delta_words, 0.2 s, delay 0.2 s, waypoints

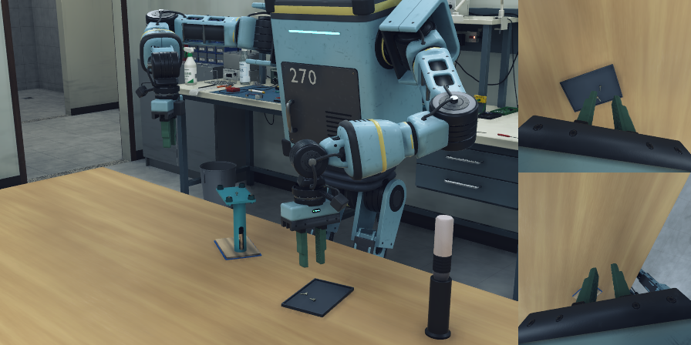R -249 419 1836, 0 100 0, 27 0 96, 24. L 100 548 1312, 4 100 -7, -90 0 -43, 28. Base. Camera 650, 0 27 96, 100 1 0

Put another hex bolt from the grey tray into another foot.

R near 1 ccw 1 L right 9 down 64 away 3 tipaway 3 ccw 8 tipleft 2 B500500500
